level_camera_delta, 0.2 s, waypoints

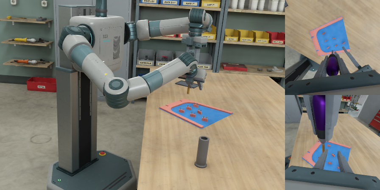R 297 456 1500, 33 62 71, 90 0 -43, 41. L 268 373 1534, -1 100 0, 62 0 -78, 34. Base. Camera 632, 2 33 94, 100 -6 0

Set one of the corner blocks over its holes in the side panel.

R500500499500500500500 L500499499500500500466 B493516500
